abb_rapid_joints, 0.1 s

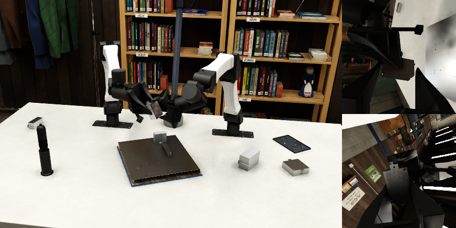R joints 24 -8 134 -41 55 17, 405 -28 243, 52 85 6, -84 49 25, 40. L joints 22 24 73 47 30 43, 398 -10 249, -5 -92 -40, -3 40 -92, 75. Camera 1689 208 791, -91 -12 -40, -14 99 2
T_ROB_R: MoveAbsJ [24.0,-7.9,134.3,-40.6,55.3,16.8], vmax, fine, tool0;
T_ROB_R: g_MoveTo 40.1;
T_ROB_L: MoveAbsJ [21.7,23.9,73.5,46.6,29.5,42.8], vmax, fine, tool0;
T_ROB_L: g_MoveTo 75.0;

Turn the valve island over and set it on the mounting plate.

T_ROB_R: g_MoveTo 29.9;
T_ROB_L: MoveAbsJ [22.4,24.1,73.5,45.9,30.1,43.4], vmax, fine, tool0;
